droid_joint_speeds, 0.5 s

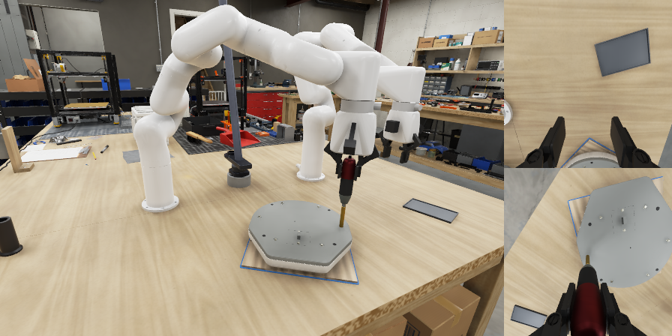R joints 58 29 -18 82 8 70 89, 493 99 216, 1 0 -100, -75 -66 -1, 33. L joints 156 23 -171 146 4 57 72, 391 419 191, 0 1 -100, 100 0 0, 60. Camera 978 -419 456, -84 41 -34, 43 90 2

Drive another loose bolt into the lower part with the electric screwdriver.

[0.03, 0.03, -0.06, -0.12, 0.03, 0.11, -0.01, 1.00, 0.00, 0.00, 0.00, 0.00, 0.00, 0.00, 0.00, 0.32]
